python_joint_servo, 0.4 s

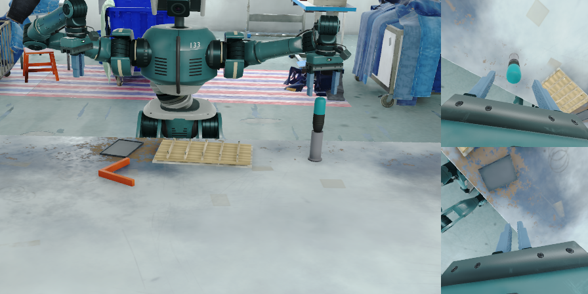R joints 120 65 -88 107 -68 114 -18, 379 -318 257, 0 0 -100, 90 -43 0, 13. L joints 122 62 -103 71 -81 109 29, 472 472 237, 1 0 -100, 34 -94 0, 79. Torso joints 247. Base. Camera 2244 73 705, -94 4 -35, 3 100 3
right.servo_j([2.101, 1.135, -1.544, 1.863, -1.188, 1.984, -0.312])
right.gripper.move(0.013)
left.servo_j([2.128, 1.089, -1.797, 1.240, -1.419, 1.906, 0.499])
left.gripper.move(0.079)
torso.move(0.247)
base.move(0.000, 0.000, 0.000)

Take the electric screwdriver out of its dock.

left.servo_j([2.036, 1.176, -1.809, 1.378, -1.438, 1.793, 0.548])
left.gripper.move(0.059)
